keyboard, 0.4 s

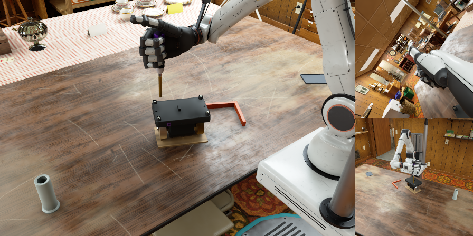R -64 427 872, -17 -1 -98, -98 2 17, 0, tips 93 135 113, 31 64 100, 7 63 100, -17 58 96, -41 65 97. Camera 766, 0 60 80, 100 0 0

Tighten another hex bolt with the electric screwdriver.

> d72 r8 w13 i1 q1
